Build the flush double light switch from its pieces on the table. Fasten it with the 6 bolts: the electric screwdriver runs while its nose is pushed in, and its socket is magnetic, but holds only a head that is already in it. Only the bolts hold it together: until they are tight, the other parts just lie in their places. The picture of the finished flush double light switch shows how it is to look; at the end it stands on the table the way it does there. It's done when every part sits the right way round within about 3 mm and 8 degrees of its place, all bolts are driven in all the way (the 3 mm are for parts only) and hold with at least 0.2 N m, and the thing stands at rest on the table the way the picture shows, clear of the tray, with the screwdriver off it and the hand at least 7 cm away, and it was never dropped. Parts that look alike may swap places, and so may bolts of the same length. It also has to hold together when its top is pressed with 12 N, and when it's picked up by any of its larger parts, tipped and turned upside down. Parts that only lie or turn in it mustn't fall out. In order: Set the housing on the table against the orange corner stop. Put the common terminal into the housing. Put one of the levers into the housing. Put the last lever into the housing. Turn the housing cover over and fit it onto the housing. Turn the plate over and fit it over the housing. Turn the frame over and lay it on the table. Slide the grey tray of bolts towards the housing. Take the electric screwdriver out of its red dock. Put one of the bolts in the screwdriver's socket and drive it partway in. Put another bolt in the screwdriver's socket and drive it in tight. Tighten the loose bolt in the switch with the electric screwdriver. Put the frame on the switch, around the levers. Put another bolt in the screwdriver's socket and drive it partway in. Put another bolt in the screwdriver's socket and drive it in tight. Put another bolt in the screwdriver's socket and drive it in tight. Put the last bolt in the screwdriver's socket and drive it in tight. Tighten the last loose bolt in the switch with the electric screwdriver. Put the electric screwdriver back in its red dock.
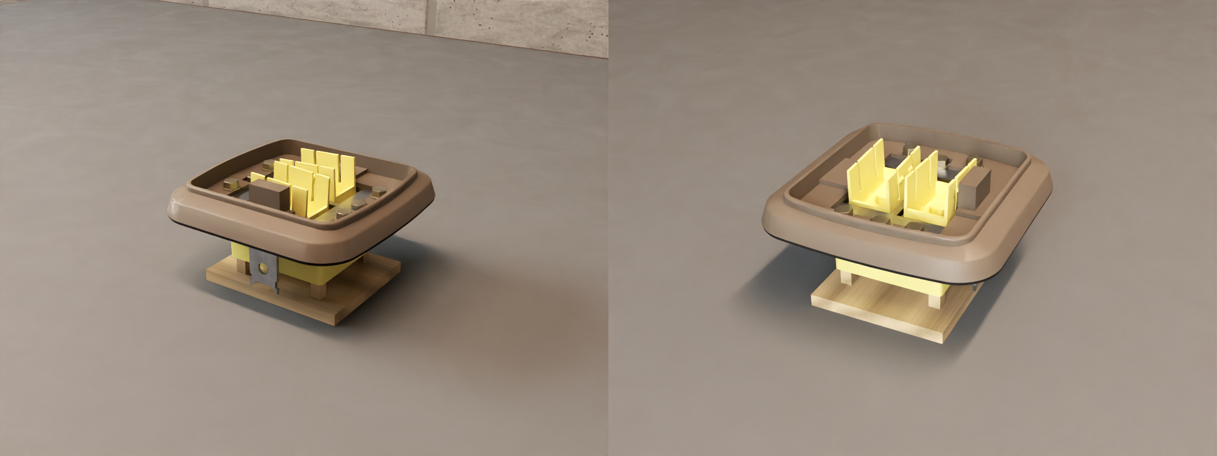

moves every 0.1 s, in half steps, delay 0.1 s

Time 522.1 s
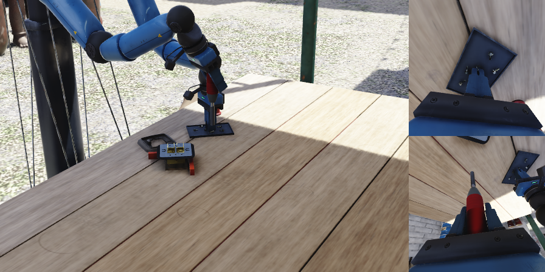C523 R507627638543588522455500589038e420604669 L500683693499600501455499590003e453618757

L500472500
R497496501 L500468500
L500472500
L500482500
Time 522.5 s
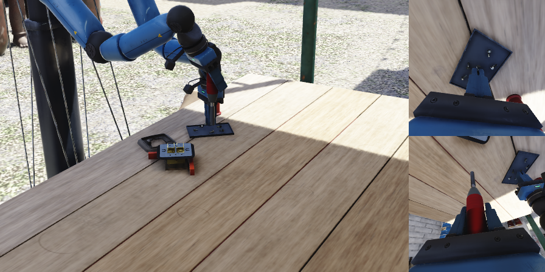C523 R506627638543588522455500589038e420604669 L500677693500600501455499589003e453618757

L500490500
hold
hold
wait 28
L499498497497496501500
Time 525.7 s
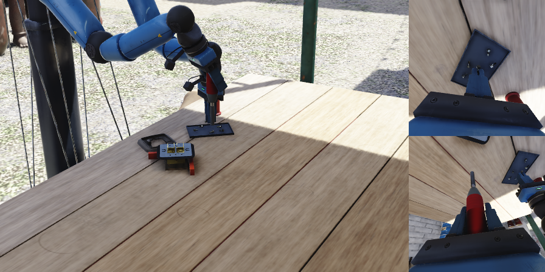C523 R506627638543588522455500589038e420604669 L501675693499600501455499589003e453618757

L498498490492492503500
L498500477483486508500
L496498465474480512500
L497494454466472515500
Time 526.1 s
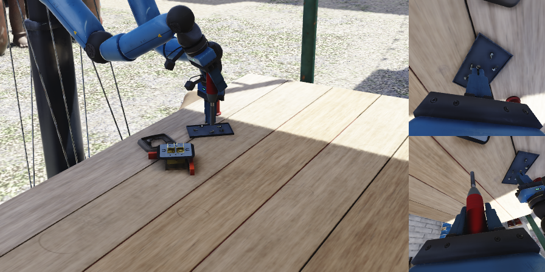C523 R506627638543588522455500589038e420604669 L500675690497600494450503586003e453618758

L497492446460466519500
L496490441458464520500
L496492441458464520500
L496490441457464522500
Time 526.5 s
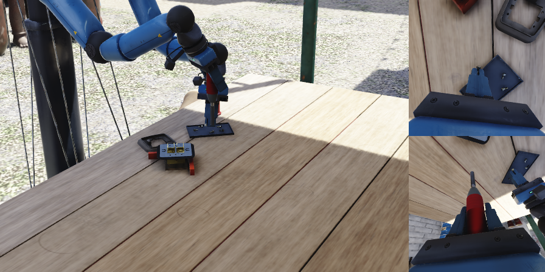C523 R506627638543588522455500589038e420604669 L500674678489593465429517569003e454619760

L498488442455464521500
L500486443456464519500
L499486445458464520500
L499484445458464520500
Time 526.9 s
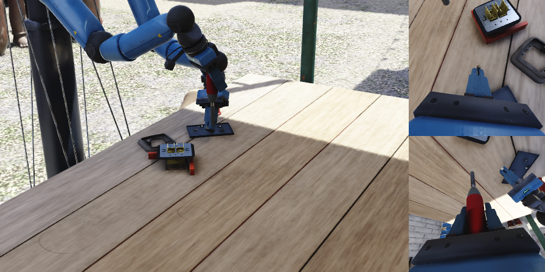C523 R506627638543588522455500589038e420604669 L499672663490572431409522536003e452622764

L501484445456464519500
L502484448458464520500
L501484450458466518500
L501486454462468515500
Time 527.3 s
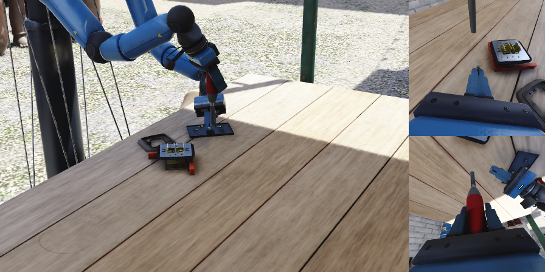C523 R506627638543588522455500589038e420604669 L500668651502545411401513504003e449623764

L503488460466472515500
L504490462474478512500
L503494464483484508500
L504494469492492503500
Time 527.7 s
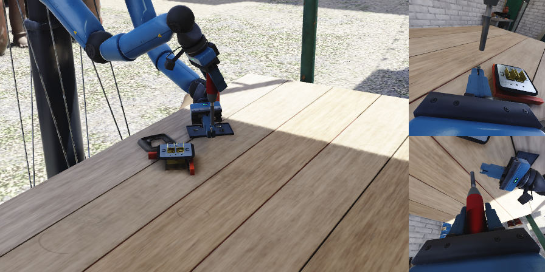C523 R506627638543588522455500589038e420604669 L501666643515526405401502485003e449621760

L502494472
L500494480499498502500
L501496489
L500498496
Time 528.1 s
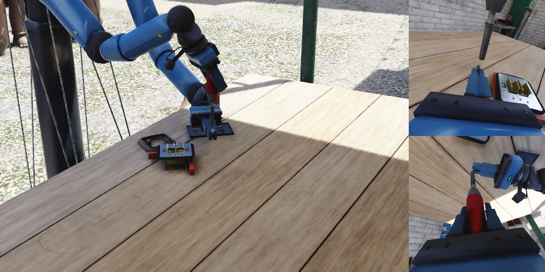C523 R506627638543588522455500589038e420604669 L502665636519523405402499480003e451617754

hold
hold
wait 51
R499500502
R499502502
